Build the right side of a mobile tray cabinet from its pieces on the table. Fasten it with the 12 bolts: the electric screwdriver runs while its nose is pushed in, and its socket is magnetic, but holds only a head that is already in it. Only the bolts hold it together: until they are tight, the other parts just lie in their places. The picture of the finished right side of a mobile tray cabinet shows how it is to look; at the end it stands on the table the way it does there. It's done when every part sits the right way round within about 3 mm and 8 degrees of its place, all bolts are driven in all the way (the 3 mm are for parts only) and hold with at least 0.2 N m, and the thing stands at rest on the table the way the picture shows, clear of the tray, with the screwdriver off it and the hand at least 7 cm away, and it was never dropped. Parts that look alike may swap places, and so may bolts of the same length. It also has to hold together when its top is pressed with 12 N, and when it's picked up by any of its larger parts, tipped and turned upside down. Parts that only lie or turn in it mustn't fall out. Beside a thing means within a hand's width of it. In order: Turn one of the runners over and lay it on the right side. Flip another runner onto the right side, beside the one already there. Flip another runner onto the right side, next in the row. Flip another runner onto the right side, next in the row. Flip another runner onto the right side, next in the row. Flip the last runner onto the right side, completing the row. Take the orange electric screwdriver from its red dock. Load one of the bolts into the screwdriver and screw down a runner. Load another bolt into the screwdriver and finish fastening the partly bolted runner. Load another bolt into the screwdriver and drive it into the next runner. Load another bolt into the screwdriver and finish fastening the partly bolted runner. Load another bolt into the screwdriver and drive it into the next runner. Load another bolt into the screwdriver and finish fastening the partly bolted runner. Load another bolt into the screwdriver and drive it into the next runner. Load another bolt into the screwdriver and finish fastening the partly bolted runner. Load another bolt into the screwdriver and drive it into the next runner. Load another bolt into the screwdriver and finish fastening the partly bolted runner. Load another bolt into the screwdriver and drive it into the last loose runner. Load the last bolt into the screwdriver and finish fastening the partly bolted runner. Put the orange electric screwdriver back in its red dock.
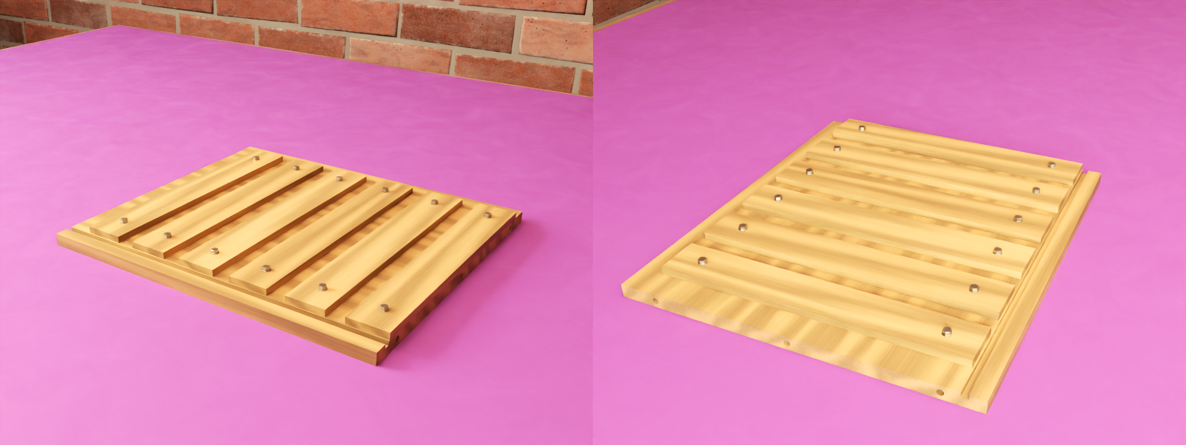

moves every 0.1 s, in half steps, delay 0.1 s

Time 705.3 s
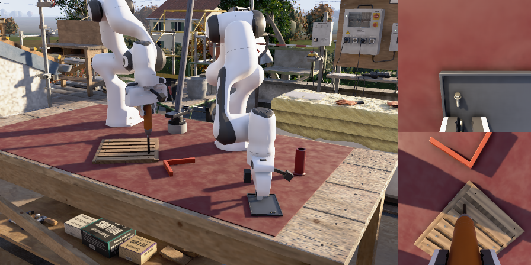C516 R445598652505600496432500427034e393492747 L548644552500600500497500400016e531509628

R500462504499486498500
R501454502500488500500
R499466498
hold
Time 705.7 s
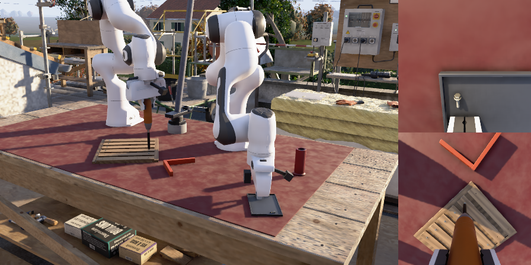C516 R445591653505600495439500421034e393490751 L548645552500600500497500400002e531509628

hold
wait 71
R501492497 L500496500
R502488492 L500492500
R503478485500502500500 L498486501
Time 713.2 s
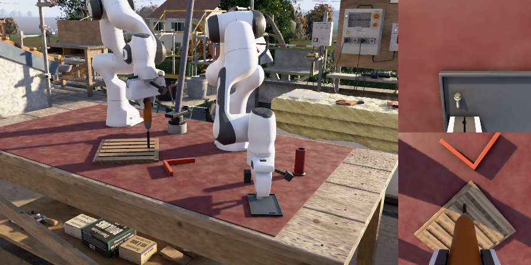C516 R445591652505600496439500421034e393490751 L548644552500600500497500400002e531509628

R504472482 L497480502501500502500
R504458475500504500500 L492474507500502504500
R506448467500506500500 L486472512501504506500
R507440459500506500500 L473472522501506511500
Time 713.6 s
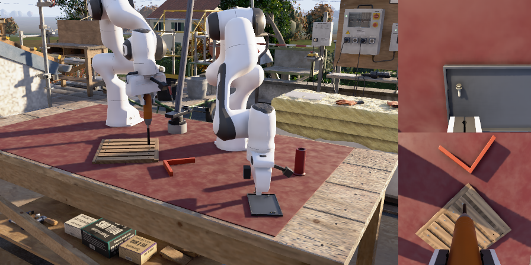C516 R445585649505600496438500422034e393490750 L547640553499600500497500400002e531506631

R506436458500506500500 L461470529503508517500
R506436458500506500500 L449474540504510523500
R506440458500506500500 L438478549504514528500
R506452462500504500500 L429482554505516529500
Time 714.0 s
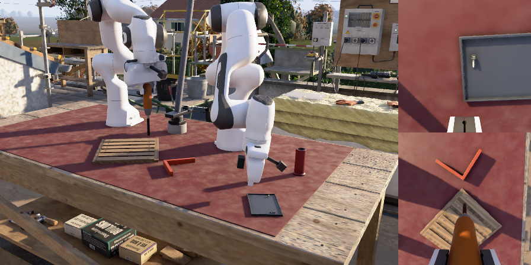C516 R447572640505600496434500425034e393492747 L539634559488599501491500400002e534500637

R506460469499504498500 L427482557506516531500
R503474477 L427484557507516533500
R503484485498502501500 L427484555509514532500
R502494492 L426484556510514531500
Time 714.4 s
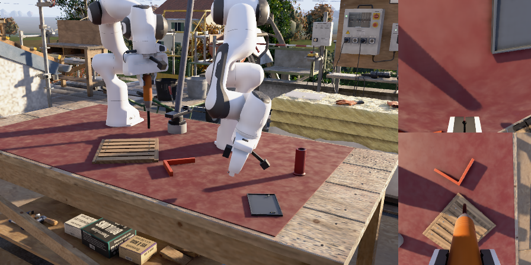C516 R448564633505600496432501427034e394495743 L524631571467594507479500402002e536494644

R503498496 L425484558510516531500
L424484561510518534500
L422482562511516533500
R500498500 L422482562513516532500
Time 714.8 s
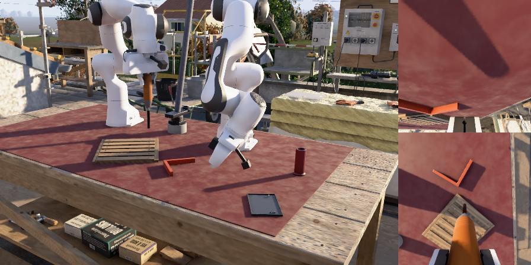C516 R448563632504600495431500427034e394496742 L508627583449584517468500405002e536492648

L422484562513518532500
L425484563515518531500
L424484561517516530500
L428484559517516530500e500508488
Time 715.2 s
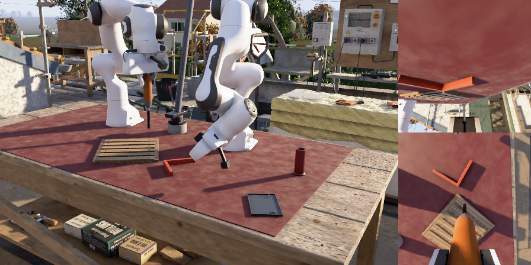C516 R448563632504600495431500427034e394496742 L492624596435569531457500410002e535491649

L431484557516516528500
L430482555516514528500
R500498500 L427482557517516527500
L428482559520516528500
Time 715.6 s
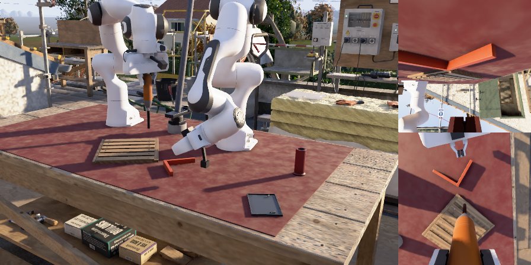C516 R448563632504600495431500427034e394496742 L477620608427551546447500415002e534493646

L428482559520516528500
L429484558519516526500
L433486556517514522500
L441488549514510517500
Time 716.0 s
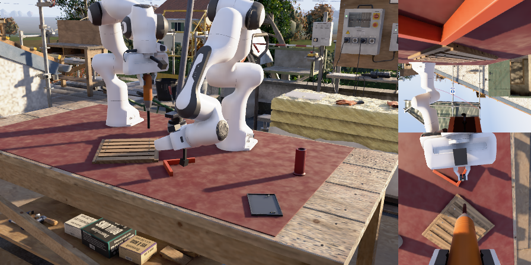C516 R448563632504600495431500427034e394496742 L462617621426530560437500422002e531497641

L451492539512508514500
L462496530509506509500e495518480
L471500526506504506500
L479500516
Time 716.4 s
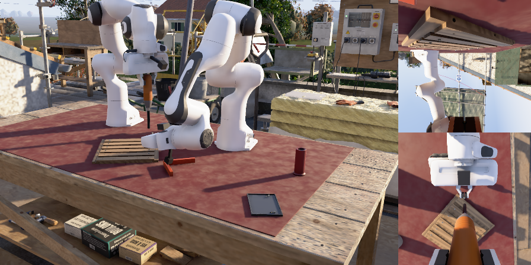C516 R448563632504600495431500427034e394496742 L451615630428517567432500427002e529501636

R500498500 L489500509501500502500
L496500505
hold
hold
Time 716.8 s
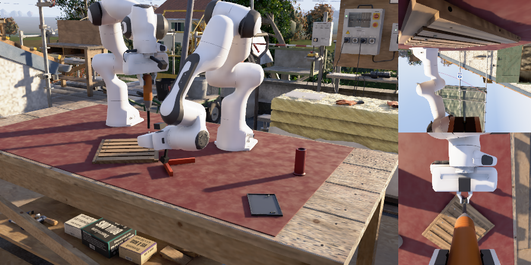C516 R448563632505600495431500427034e394496742 L448615632428515568431500427002e528502635

hold
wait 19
R500500500
R500502500
R501506502
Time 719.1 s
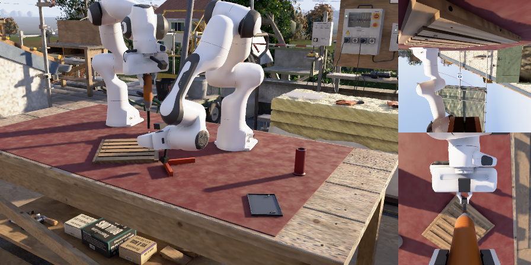C516 R448564632505600495431500427034e394496742 L448615632428515568431500427002e528502636

R499510503
R499512503
R498512501
R500510500
